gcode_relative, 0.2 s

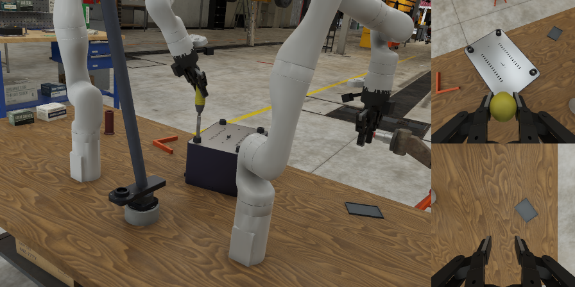R 420 -481 291, 0 0 -100, 98 -20 0, 40. L 291 37 343, 46 -21 -86, -40 -91 0, 34. Camera -730 -706 627, 79 51 -35, 57 -82 10

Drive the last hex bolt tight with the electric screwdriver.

T2 G91 G1 X0.2 Y0.4 Z1.5 A0.0 B0.0 C0.0 S0.5
